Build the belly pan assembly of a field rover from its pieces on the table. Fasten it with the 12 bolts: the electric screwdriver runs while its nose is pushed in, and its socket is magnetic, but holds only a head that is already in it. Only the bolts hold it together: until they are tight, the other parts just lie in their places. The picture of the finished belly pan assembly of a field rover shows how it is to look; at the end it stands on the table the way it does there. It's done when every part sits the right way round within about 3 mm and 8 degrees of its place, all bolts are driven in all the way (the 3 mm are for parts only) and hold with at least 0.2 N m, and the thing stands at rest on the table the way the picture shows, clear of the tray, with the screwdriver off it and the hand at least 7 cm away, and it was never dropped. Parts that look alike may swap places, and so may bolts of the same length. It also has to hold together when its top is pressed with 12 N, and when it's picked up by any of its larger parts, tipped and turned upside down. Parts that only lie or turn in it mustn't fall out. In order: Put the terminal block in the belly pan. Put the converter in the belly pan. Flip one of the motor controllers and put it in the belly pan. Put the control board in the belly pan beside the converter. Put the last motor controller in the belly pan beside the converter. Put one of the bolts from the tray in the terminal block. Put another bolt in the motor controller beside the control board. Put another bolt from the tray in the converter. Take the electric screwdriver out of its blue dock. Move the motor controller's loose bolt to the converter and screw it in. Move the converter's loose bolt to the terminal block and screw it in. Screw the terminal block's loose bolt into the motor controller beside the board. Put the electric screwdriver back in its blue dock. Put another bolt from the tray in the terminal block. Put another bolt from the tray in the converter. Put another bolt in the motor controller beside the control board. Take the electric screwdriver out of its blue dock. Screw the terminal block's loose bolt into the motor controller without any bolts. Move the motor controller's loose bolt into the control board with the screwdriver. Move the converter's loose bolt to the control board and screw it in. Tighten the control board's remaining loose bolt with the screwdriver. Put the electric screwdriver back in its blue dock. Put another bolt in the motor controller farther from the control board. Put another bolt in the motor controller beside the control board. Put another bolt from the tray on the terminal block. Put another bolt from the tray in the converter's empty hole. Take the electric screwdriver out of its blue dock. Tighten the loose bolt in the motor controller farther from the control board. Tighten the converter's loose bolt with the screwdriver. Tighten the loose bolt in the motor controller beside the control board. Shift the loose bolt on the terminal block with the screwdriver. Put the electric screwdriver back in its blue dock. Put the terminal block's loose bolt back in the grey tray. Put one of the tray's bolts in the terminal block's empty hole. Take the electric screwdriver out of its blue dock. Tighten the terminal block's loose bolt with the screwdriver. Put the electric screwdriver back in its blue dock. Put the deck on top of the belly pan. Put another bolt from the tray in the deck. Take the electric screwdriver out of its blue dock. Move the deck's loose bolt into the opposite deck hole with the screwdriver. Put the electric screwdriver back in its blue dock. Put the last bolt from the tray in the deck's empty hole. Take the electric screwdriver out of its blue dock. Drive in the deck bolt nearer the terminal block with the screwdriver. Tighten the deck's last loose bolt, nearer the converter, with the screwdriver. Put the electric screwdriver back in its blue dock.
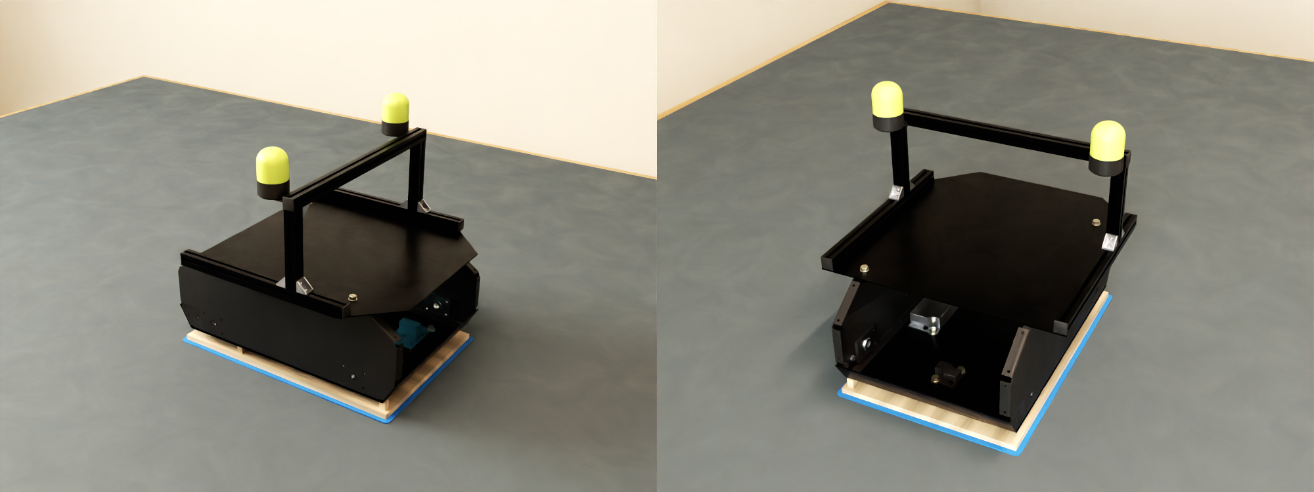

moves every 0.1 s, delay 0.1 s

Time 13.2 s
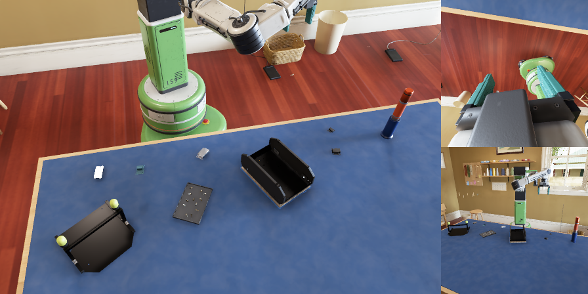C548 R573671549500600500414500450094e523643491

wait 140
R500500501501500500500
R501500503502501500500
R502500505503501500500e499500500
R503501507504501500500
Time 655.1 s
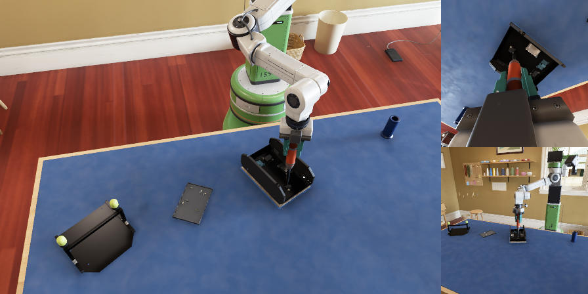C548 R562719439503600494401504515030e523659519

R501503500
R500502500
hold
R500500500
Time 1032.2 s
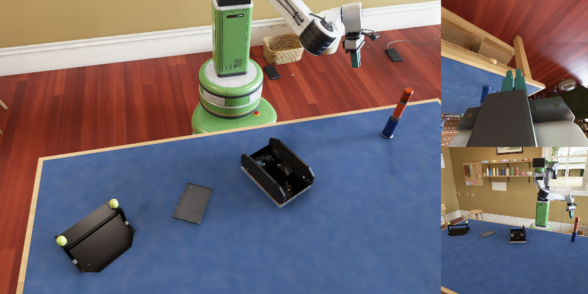C548 R652733575528594481555501583007e585663519

B493510500
B495507500
B497504500
hold
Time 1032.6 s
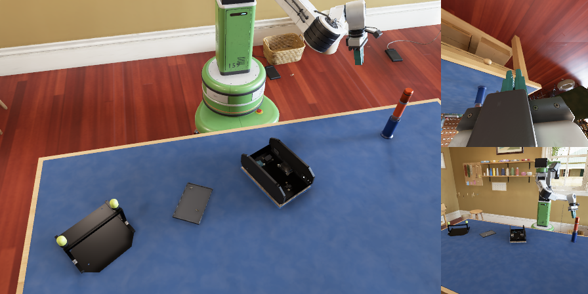C548 R656733580528594481555501583007e589663523

hold
hold
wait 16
R500500500500500500540
R501498496502505499540
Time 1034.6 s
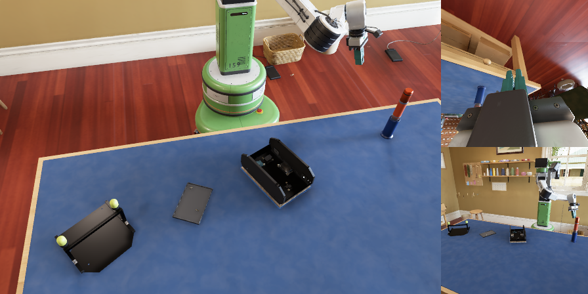C548 R656733580528594481555500583007e589663523

R502494488505513499540
R503491481507521498540
R505489475509526497539
R505488474510529497500
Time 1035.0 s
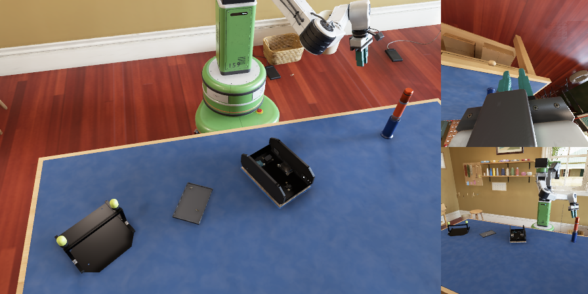C548 R657730574526595482572493569024e586664522

R505488473509530498500
R505488475509529498500
R505487474508529498500
R504487474508529498500
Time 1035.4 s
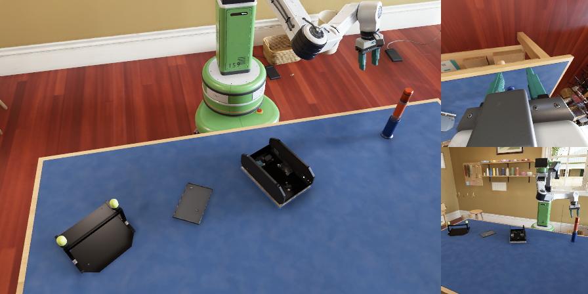C548 R659725563522596485594483530050e579668520

R504487473508530499500e492502498
R505487473508530499500
R506487474507530499500
R505488475507530499500
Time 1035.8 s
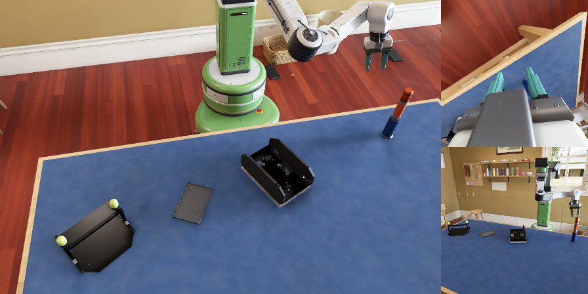C548 R661720551518598488597480484050e575670519

R505487474507530499500
R505486473506530499500
R505487474506530500500e503496499
R505487474506530500500
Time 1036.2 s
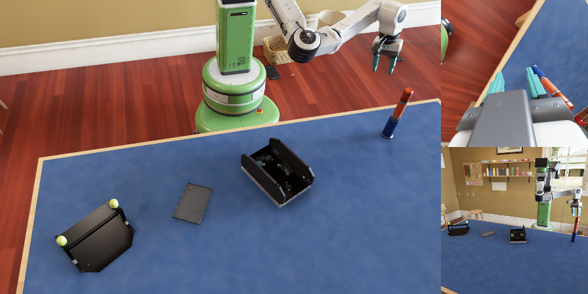C548 R664713539513599491576484437050e575671519

R506487473505530500500
R506487474505530500500
R506488475505530500500e507491499
R505488474504530501500e506480495
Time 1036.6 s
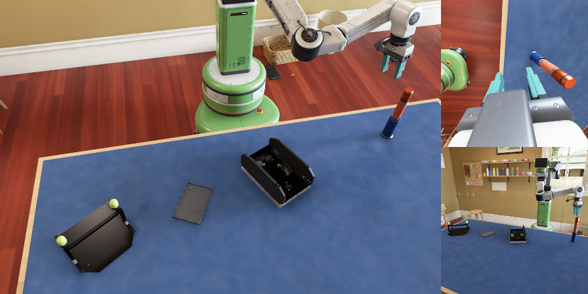C548 R666709529510599493546490412050e577670520

R506488473504530501500
R506488473504530501500e509486500
R506489474504530501500
R505487473503530501500
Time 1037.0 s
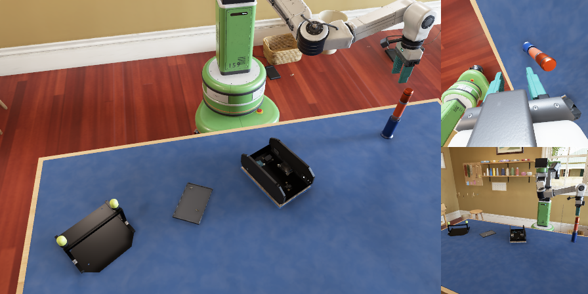C548 R669704517505600496502496400050e581663519

R504487474503531502500
R504487475502530502500
R504489476502529502500
R503495479502524502500e512489504
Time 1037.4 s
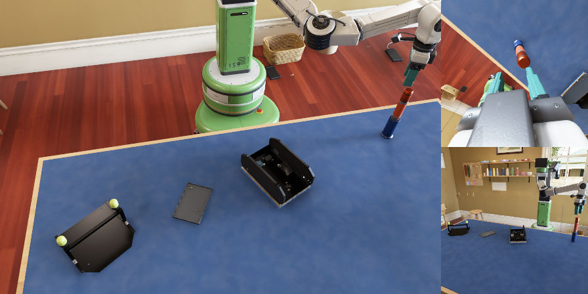C548 R671699506502600499458500409050e586659520

R503505485501517501500
R501508492500510501500
hold
R500500500
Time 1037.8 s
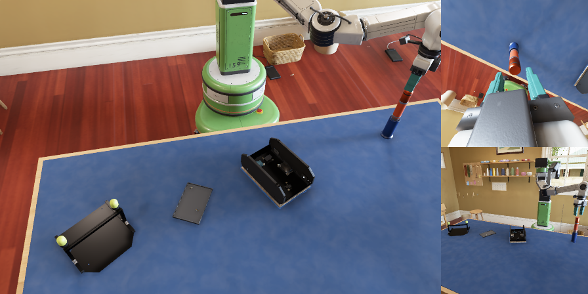C548 R672700501499600501439500421050e590656522

hold
R500500500
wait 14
R500504500
R501514500
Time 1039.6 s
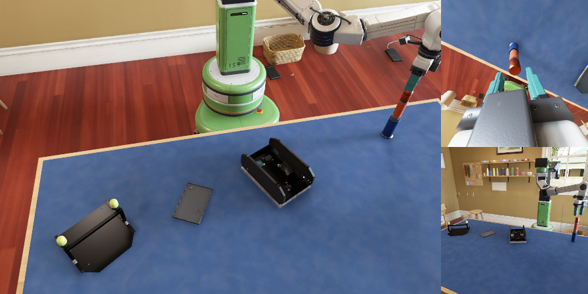C548 R672701501499600501439500421050e590657522

R501524500
R500531500
R499533499
R499534500e497515503
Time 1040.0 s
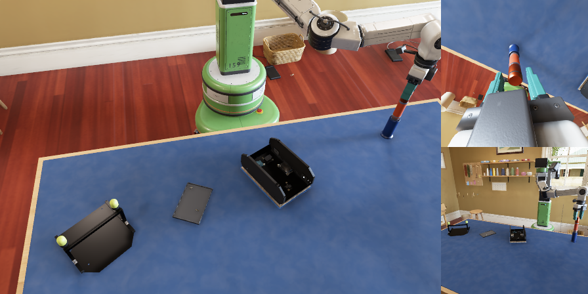C548 R672711500499600501439500421050e590661523

R500531501
R499524501
R500516500
hold
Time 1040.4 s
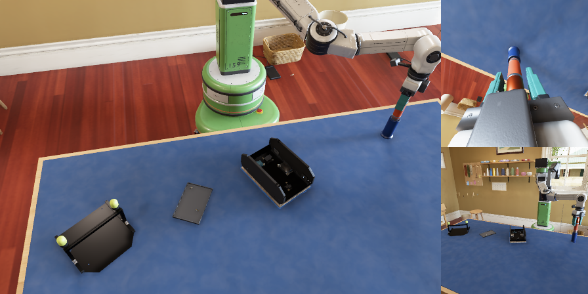C548 R672724500499600501439500421050e590668525

R500502500
hold
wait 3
R500501500
R500502500
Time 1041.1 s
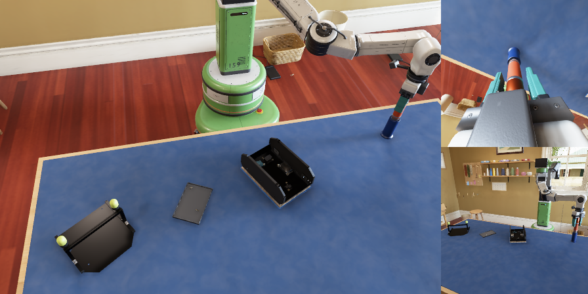C548 R672725500499600501439500421050e590668526

R500502500
R500502500
R500502499
R500502499
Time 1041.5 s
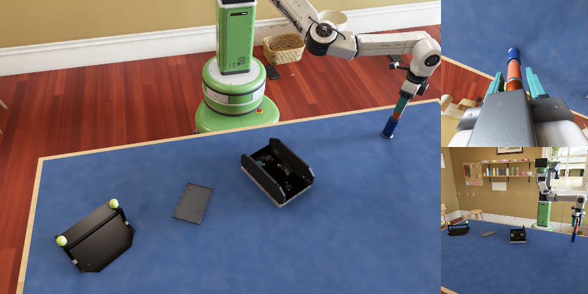C548 R672725500499600501439500421050e590668526

R500500500
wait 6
R500500500500500500460
R500500500500500500460
R500500500500500500460
hold
hold
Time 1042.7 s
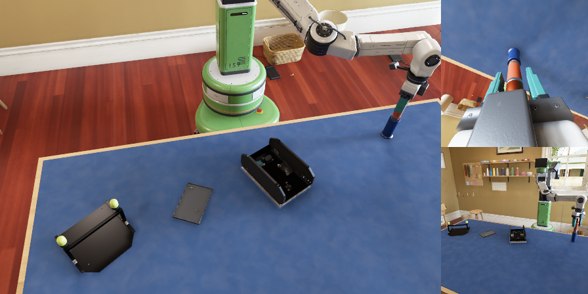C548 R672725500499600501439500421043e590668526

R500500500500500500460
R500500500500500500466
hold
hold
R499500499499500500500
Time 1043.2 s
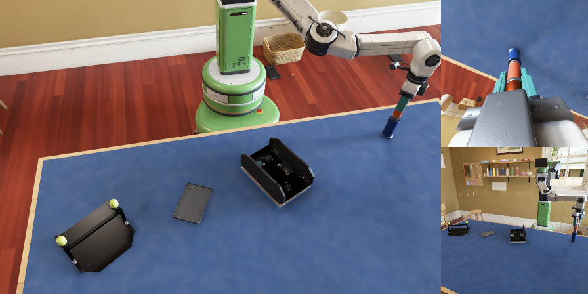C548 R672725500500600501439501421030e591668526

hold
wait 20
R499498499
R499488499
R499474498
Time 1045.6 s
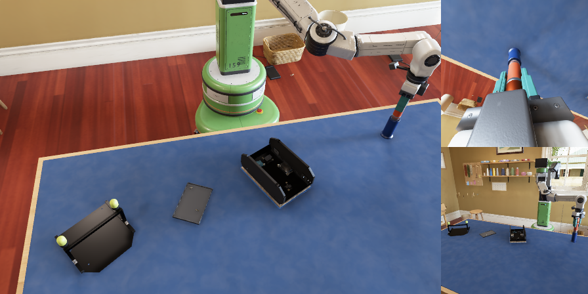C548 R672725500500600501439501421030e590668525

R500457499
R500449500
R499445499e500473492
R497446499500501500500
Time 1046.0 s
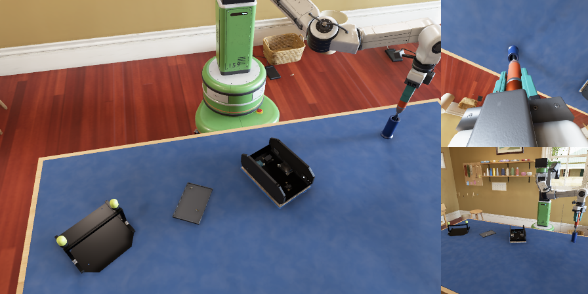C548 R672710500500600500439500421030e590662523

R485452495500503500500e486469485
R472462491500505500500e468466478
R458480486500508500500e453471475
R452495485500510500500e447486478
